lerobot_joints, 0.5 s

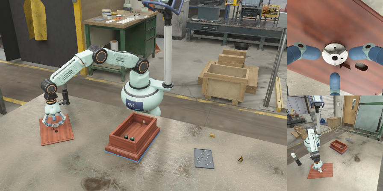R joints 26 51 57 4 61 -72, 564 -287 30, -1 -1 -100, 70 71 -2, 49, tips 0 -33 133, 28 16 133, -28 16 133. Torso joints 180. Base. Camera 1579 724 907, -82 -34 -45, -39 92 2
{"j1.pos": 25.7, "j2.pos": 51.3, "j3.pos": 57.5, "j4.pos": 4.1, "j5.pos": 61.4, "j6.pos": -72.4, "grip.pos": 34, "thumb_x.pos": 0.0, "thumb_y.pos": -33.3, "thumb_z.pos": 133.1, "index_x.pos": 27.8, "index_y.pos": 15.5, "index_z.pos": 133.3, "middle_x.pos": -28.1, "middle_y.pos": 15.8, "middle_z.pos": 133.2, "t1.pos": 180.0, "forward.pos": 0.0, "left.pos": 0.0, "turn_left.pos": 0.0}

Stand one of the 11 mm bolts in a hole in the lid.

{"j1.pos": 25.8, "j2.pos": 49.9, "j3.pos": 57.2, "j4.pos": 4.0, "j5.pos": 63.2, "j6.pos": -72.4, "grip.pos": 35, "thumb_x.pos": 0.0, "thumb_y.pos": -33.3, "thumb_z.pos": 134.1, "index_x.pos": 28.4, "index_y.pos": 16.1, "index_z.pos": 133.9, "middle_x.pos": -28.9, "middle_y.pos": 16.6, "middle_z.pos": 133.8, "t1.pos": 180.0, "forward.pos": 0.0, "left.pos": 0.0, "turn_left.pos": 0.0}
